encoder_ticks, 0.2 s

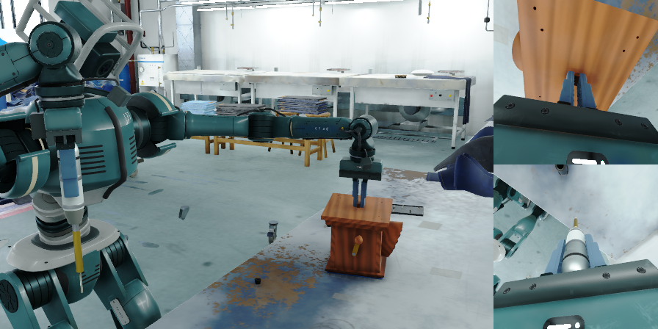R joints 131 63 -101 98 -67 112 -12, 401 -339 411, 1 0 -100, 77 -64 0, 32. L joints 82 47 -74 47 -101 96 -77, 566 470 180, -3 1 -100, -97 -24 3, 7. Torso joints 381. Base. Camera 1029 -832 623, -52 82 -24, 85 53 -2
3535,2762,903,3165,1282,3326,1910,32,2985,2586,1204,2587,895,3137,1173,7,381,0,0,2048

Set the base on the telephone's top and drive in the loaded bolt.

3535,2762,904,3163,1283,3327,1909,0,2988,2575,1203,2565,894,3131,1162,0,381,0,0,2048
